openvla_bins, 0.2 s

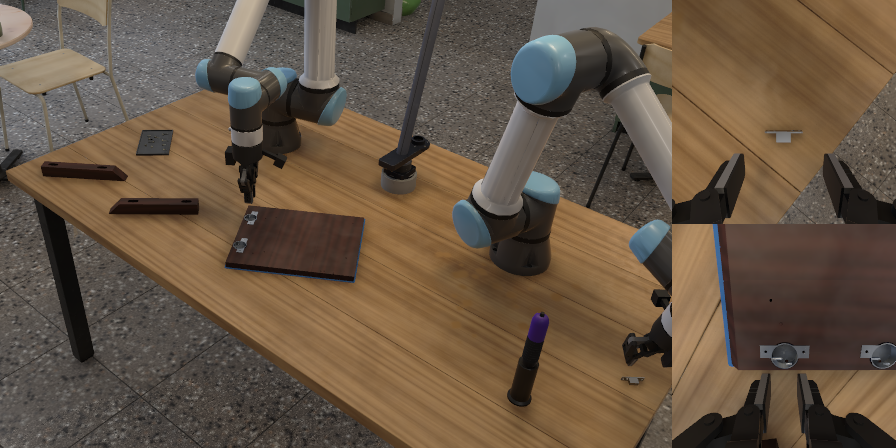R -219 -82 1820, -3 81 58, -13 57 -81, 22. L 613 263 1404, -3 56 83, 100 4 1, 63. Camera 1866, 4 -81 -59

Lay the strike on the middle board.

128 128 128 128 128 128 65 128 131 132 128 128 128 187
